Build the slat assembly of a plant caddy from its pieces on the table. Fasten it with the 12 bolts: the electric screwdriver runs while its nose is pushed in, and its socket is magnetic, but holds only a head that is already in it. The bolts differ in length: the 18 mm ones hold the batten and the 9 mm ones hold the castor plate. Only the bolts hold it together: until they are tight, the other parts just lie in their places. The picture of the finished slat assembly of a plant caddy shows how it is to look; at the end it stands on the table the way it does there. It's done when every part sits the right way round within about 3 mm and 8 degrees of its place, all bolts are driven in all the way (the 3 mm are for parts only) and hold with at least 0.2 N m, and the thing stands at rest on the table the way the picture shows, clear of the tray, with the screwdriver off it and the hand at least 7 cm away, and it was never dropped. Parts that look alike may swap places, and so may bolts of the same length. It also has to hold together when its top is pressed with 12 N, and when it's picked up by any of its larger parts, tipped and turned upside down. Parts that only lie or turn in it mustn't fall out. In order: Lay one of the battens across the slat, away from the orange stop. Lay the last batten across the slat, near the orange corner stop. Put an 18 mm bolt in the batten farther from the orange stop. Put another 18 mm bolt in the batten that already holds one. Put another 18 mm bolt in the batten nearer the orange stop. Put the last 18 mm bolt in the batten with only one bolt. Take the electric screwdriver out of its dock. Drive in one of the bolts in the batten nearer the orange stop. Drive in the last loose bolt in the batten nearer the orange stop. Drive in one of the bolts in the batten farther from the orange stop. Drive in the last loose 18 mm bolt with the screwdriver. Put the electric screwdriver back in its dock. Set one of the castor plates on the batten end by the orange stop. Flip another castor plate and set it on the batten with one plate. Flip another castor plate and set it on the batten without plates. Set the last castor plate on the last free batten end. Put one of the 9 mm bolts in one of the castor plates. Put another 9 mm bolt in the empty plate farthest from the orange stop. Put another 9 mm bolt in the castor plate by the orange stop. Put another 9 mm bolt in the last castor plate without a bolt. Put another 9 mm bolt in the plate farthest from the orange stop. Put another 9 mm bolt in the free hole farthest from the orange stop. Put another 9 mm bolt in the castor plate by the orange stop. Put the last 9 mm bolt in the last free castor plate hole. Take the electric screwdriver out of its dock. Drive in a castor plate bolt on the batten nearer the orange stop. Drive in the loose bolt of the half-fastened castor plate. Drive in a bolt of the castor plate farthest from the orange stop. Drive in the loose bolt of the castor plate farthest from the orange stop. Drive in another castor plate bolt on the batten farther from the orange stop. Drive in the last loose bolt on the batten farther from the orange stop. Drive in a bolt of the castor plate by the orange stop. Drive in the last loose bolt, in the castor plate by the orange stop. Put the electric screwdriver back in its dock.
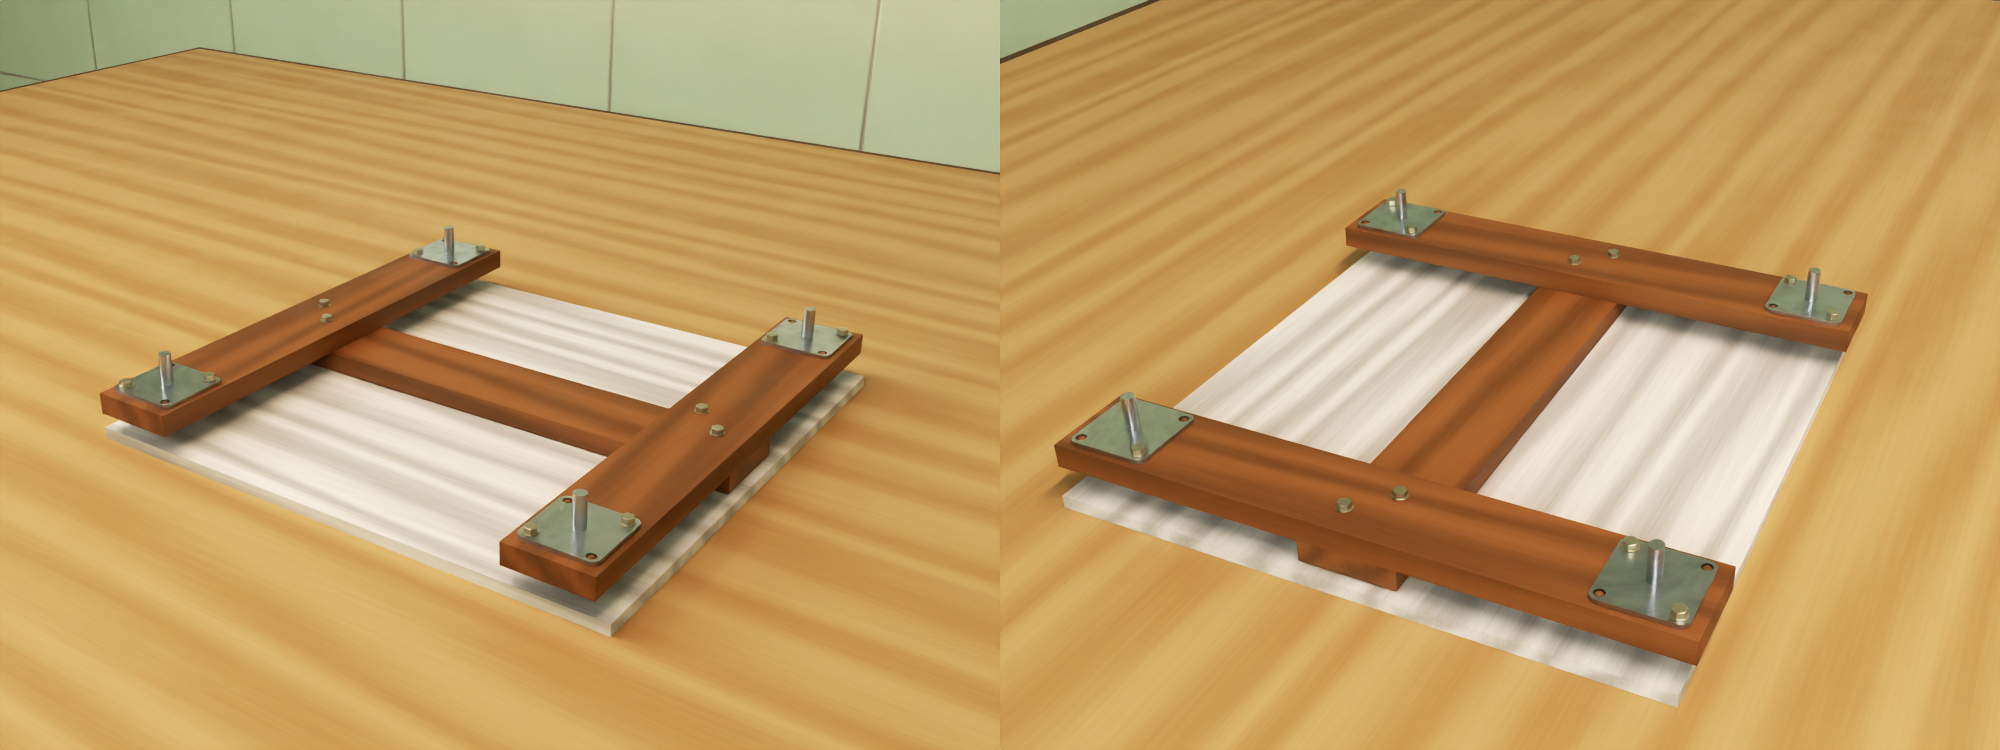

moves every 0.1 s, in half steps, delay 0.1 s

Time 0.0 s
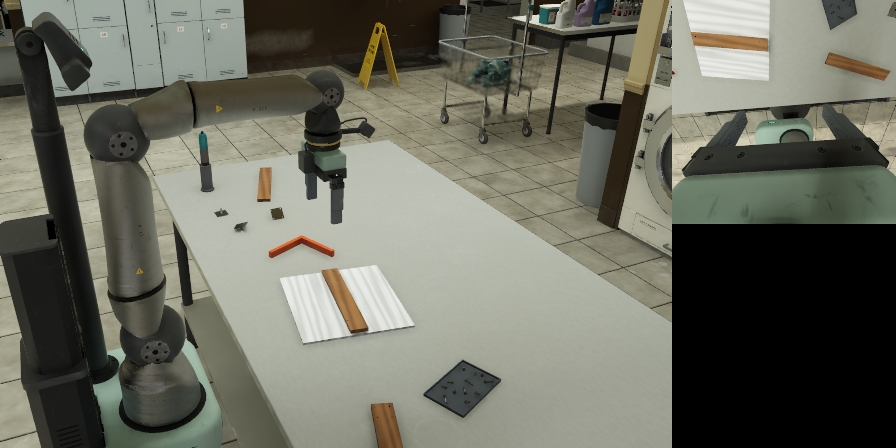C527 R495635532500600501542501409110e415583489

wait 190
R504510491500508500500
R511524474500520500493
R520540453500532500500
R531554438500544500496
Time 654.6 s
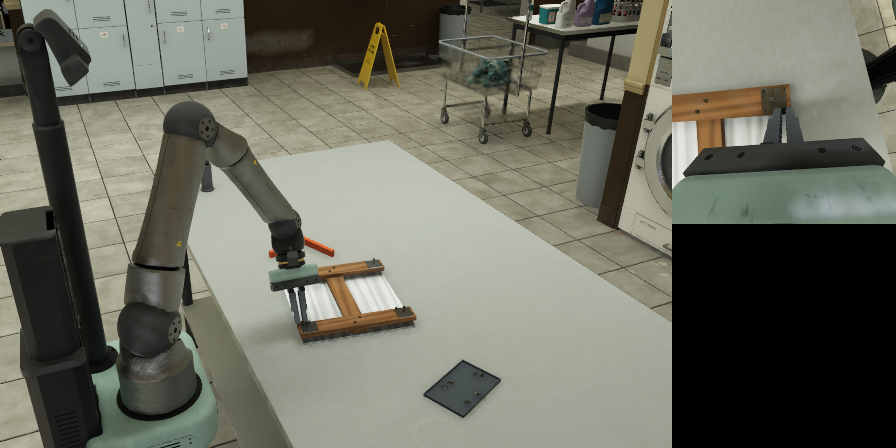C527 R481720557518589459404507472006e431597542

R500502500511500503500
R500502500504500500500
hold
hold
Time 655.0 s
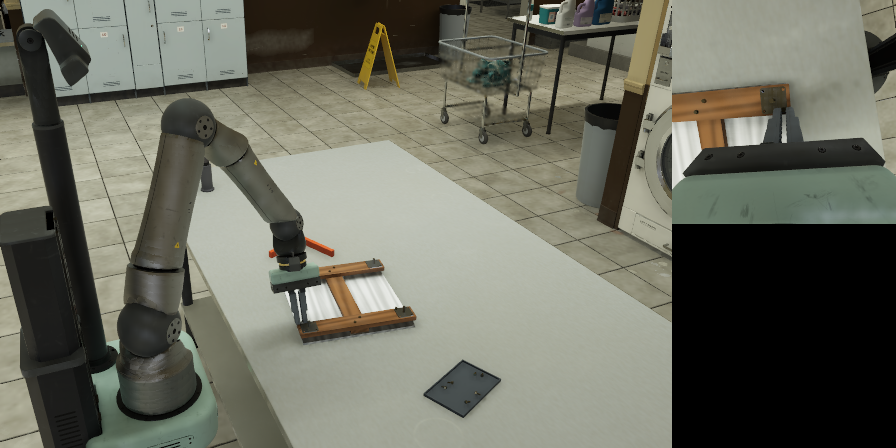C527 R481720557515594468404507473006e432594537

hold
hold
hold
hold
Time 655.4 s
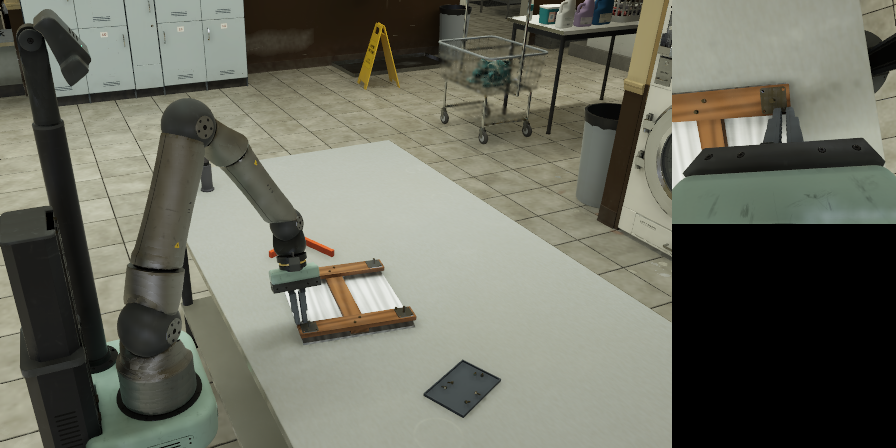C527 R481720557515594468404507473006e432594537

Re482504517
hold
hold
hold
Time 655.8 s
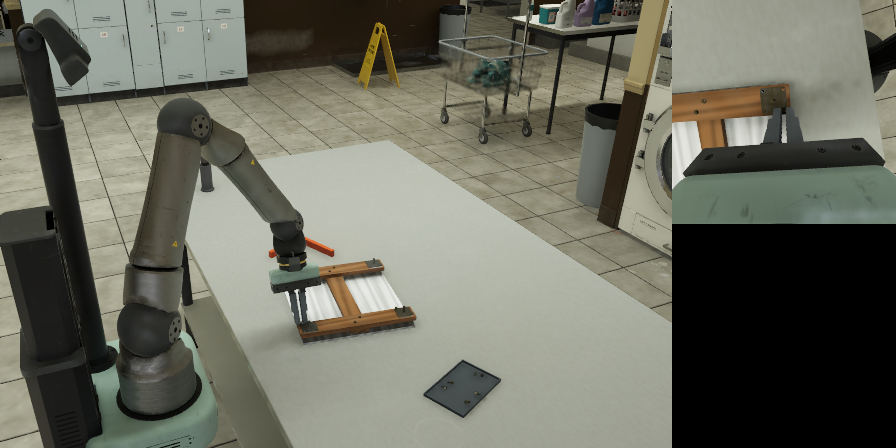C527 R481720557515594468404507473006e430595539

hold
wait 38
R500504500501500502514
R500504500501500502505
hold
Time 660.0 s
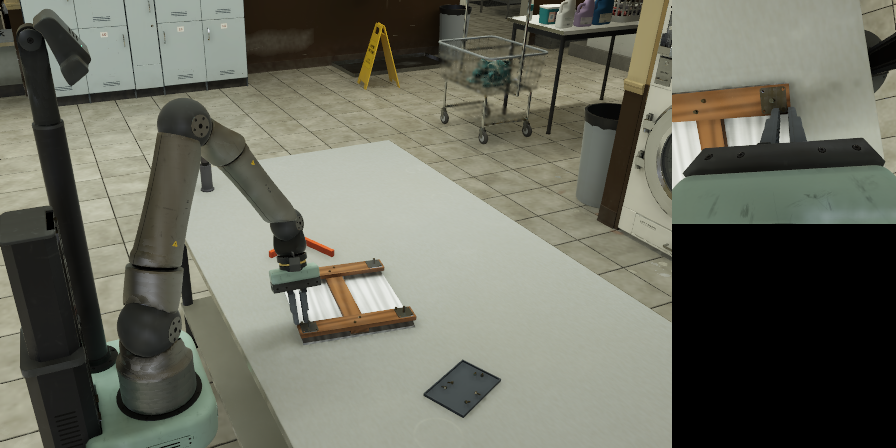C527 R481720557515594469404506473012e430595539

R502502499
R502500499
R504482498504502503500
R509458495510504506500
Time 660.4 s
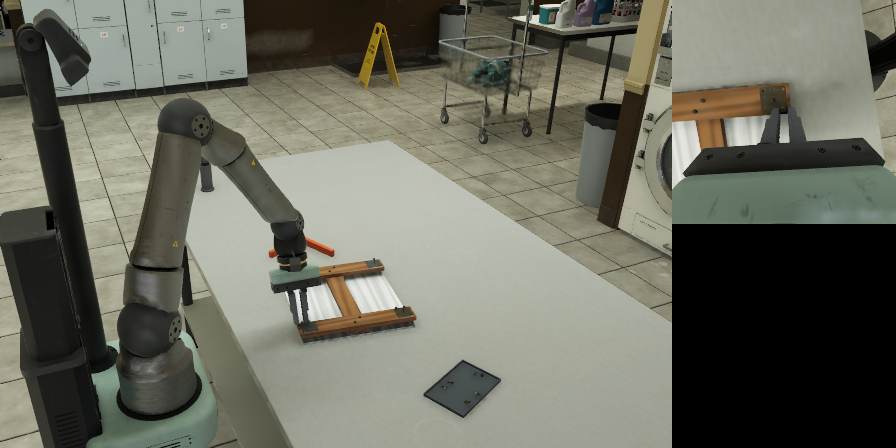C527 R481718557513594470404505474011e430594537

R529446487522510511500
R555446480533514514506
R578462472536516513500
R592484469536516508504
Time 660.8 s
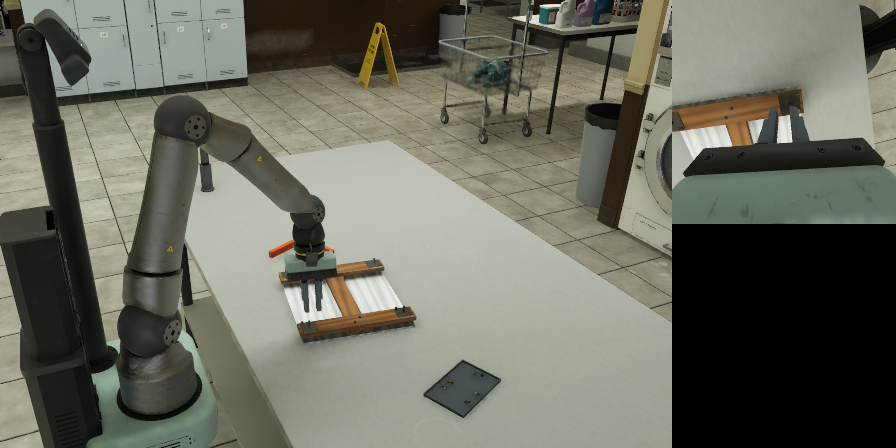C527 R493708553503600491401501484017e434589523

R599496465535516506500
R598496464536516504503
R598498464537516501500
R599500461536516499504
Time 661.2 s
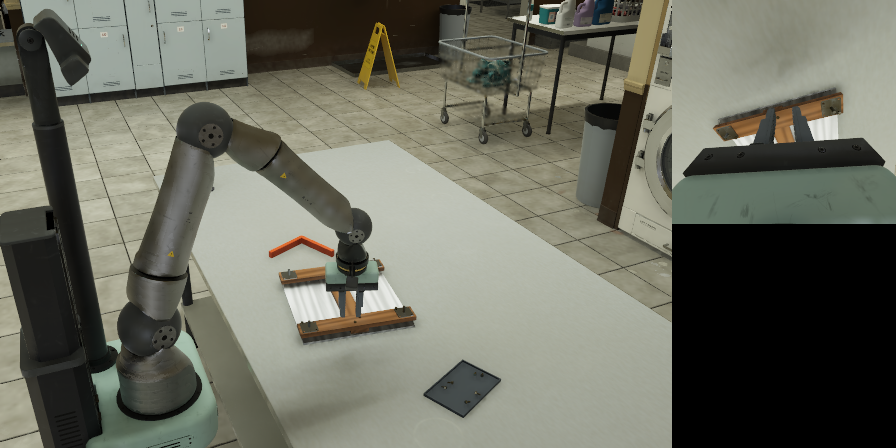C527 R515707545500598518400501497024e447592518

R599502461536516499500
R599502461536516499503
R598500462535516497500
R595498461536514495503
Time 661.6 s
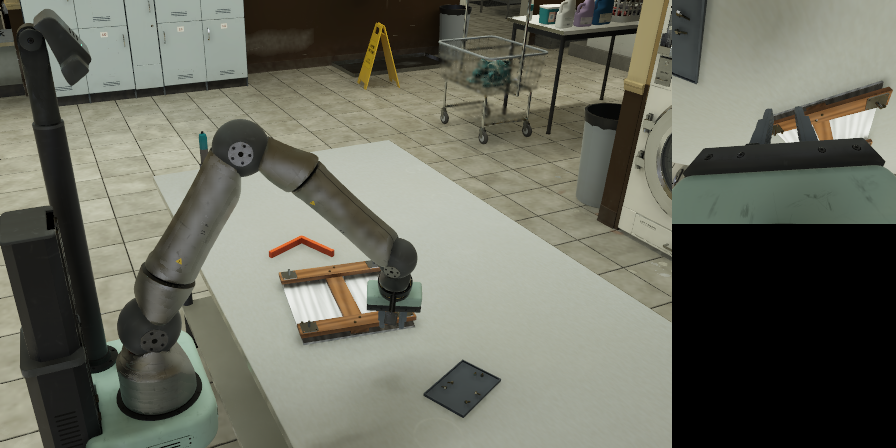C527 R537707536505590543400500510031e464598511

R597496460536514495500
R599496461536516495504
R598498464536516495500
R597500465535516493500
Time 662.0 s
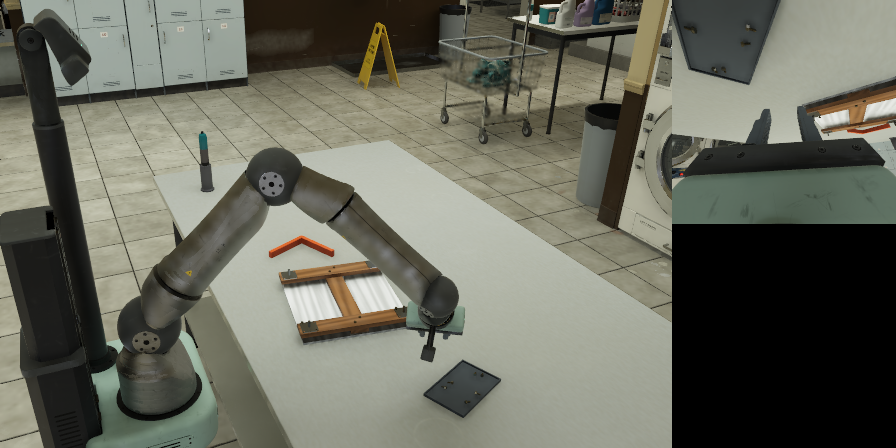C527 R557706527513577562402501520038e475606503

R583508469532514492500
R568518475528512492500
R552530484520510494500
R536540490515508494505
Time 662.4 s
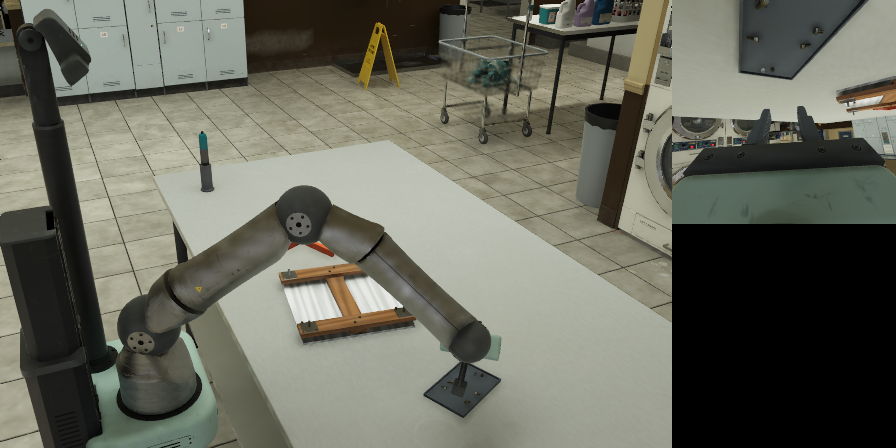C527 R574709520524560576405500530038e488618492

R523544497512506496500
R515546499508504498497
R510536502505502497500
R504524500504502498500
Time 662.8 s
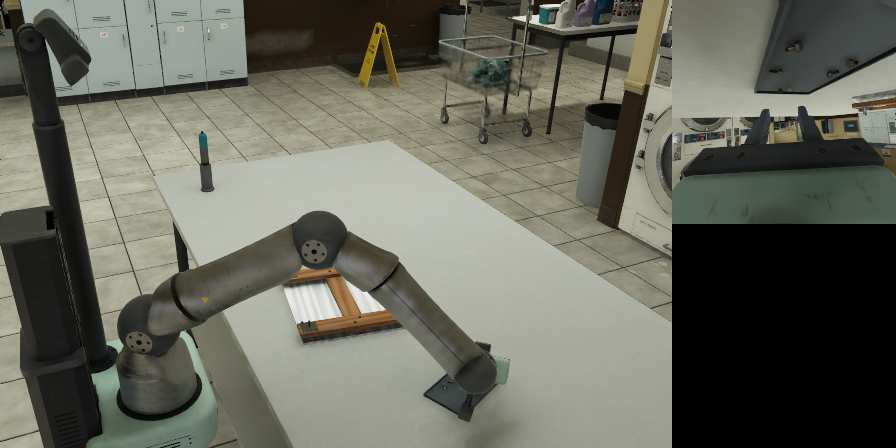C527 R579719519528553580406500533040e495629487

R502514499
hold
hold
hold
hold
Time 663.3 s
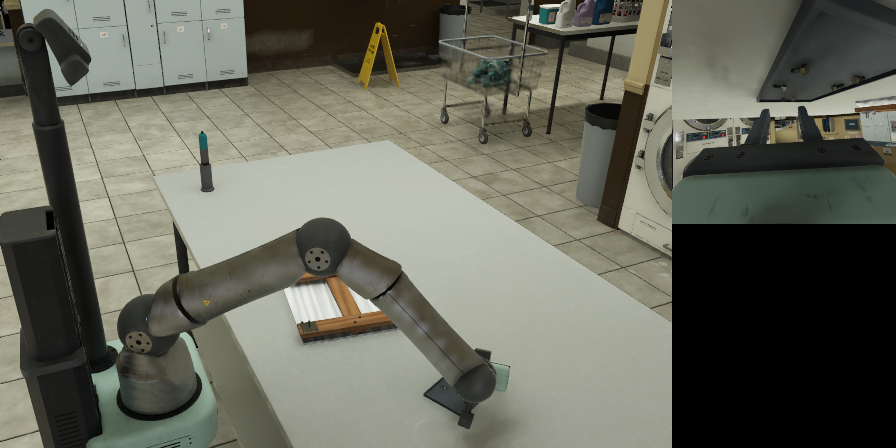C527 R580721519529553580406500534040e496630486

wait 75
R500500500500500500473
hold
hold
hold
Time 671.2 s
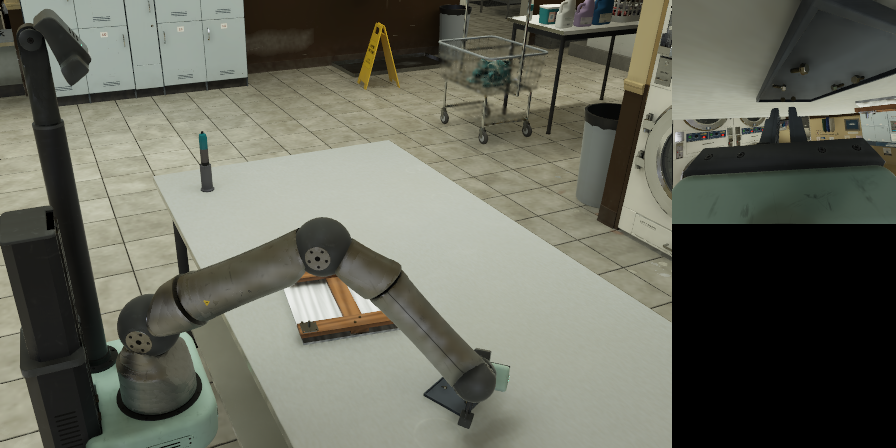C527 R580721519529553580406500534013e496630486

R499500498
R497502495500504500500
R498506492500506500500
R499506494500506500500
R500508496
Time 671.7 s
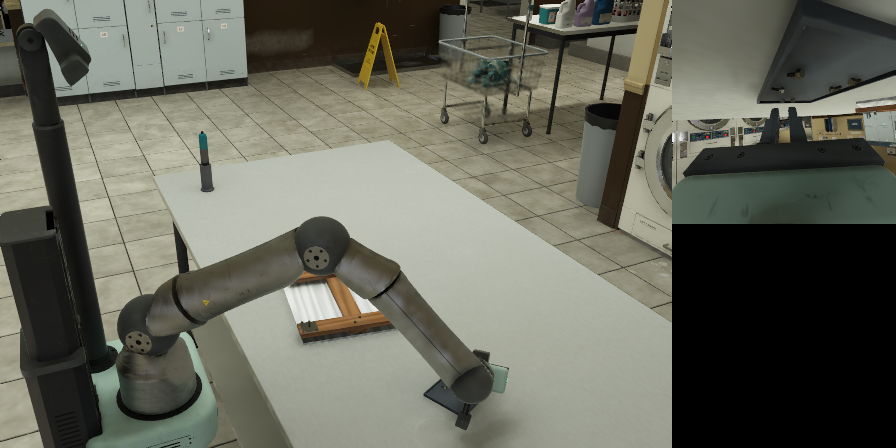C527 R579721518531553579407500536013e496630486

R499508498
R500508500
R501506502
R501506502
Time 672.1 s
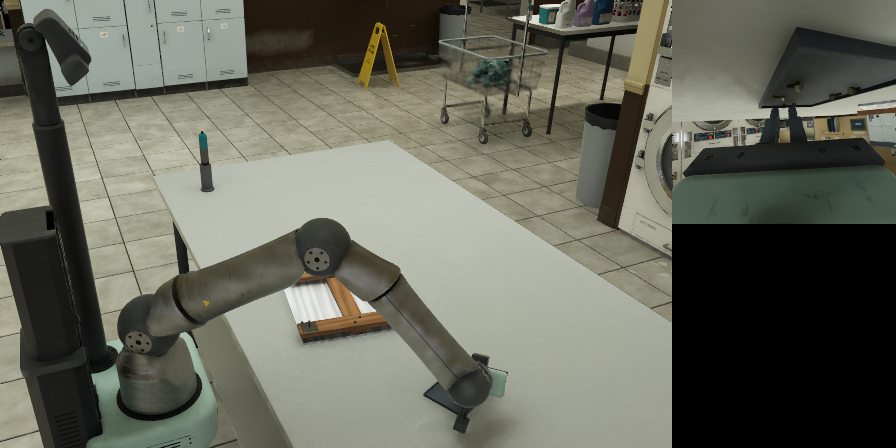C527 R579723518532553579407500538013e496630485

hold
R499502503
R500502504
R501502506
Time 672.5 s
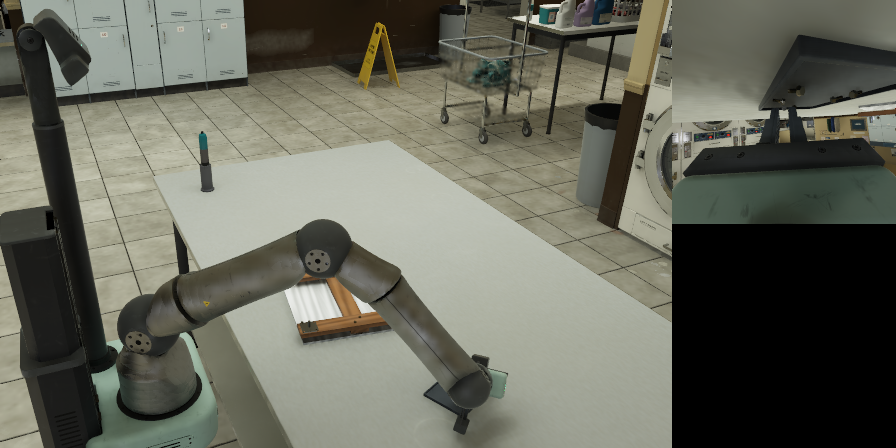C527 R579724518532553579407500538013e496631486

R503500505
R503500505
R503500505
R502502504
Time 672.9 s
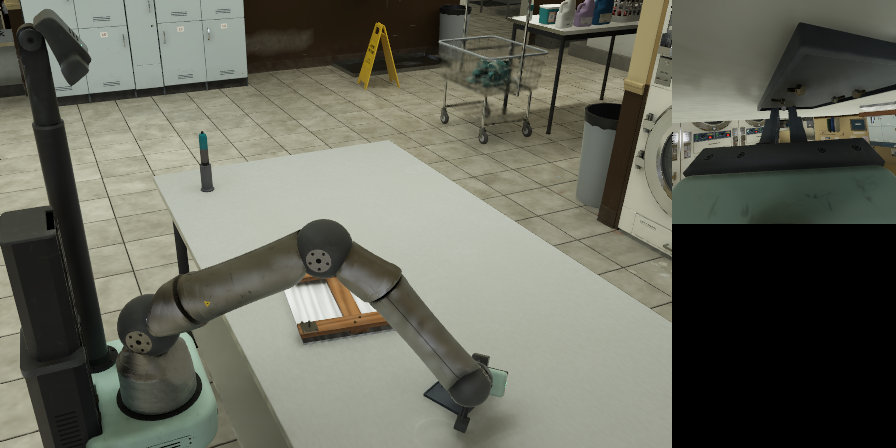C527 R580724519532553579407500538013e497631486

R500502500
R499502498
R499502498
R500504500
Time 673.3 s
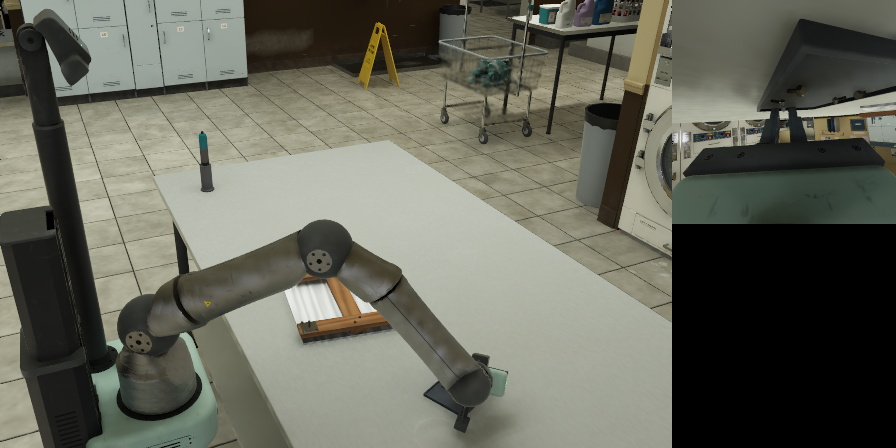C527 R580724520532553579407500538013e497631486

hold
R500500500
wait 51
R500500500500500500487
hold
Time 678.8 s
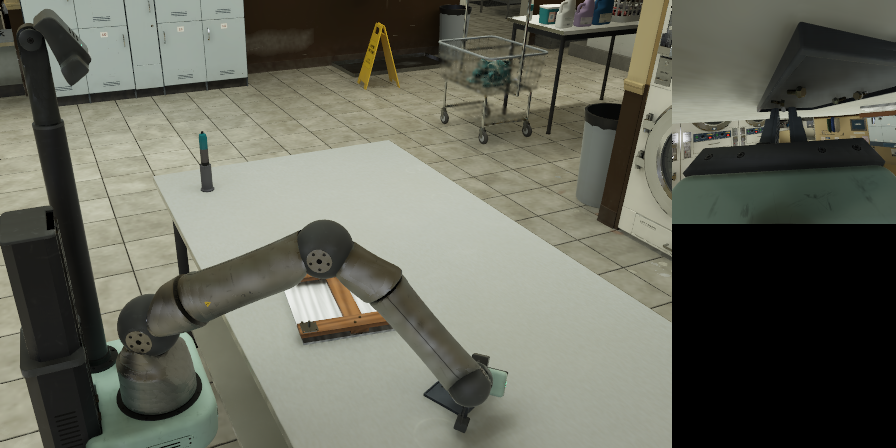C527 R580724520532553579407500538010e497631486

hold
hold
R498488501498498501500
R497464504495496503500
R491440509487490505500
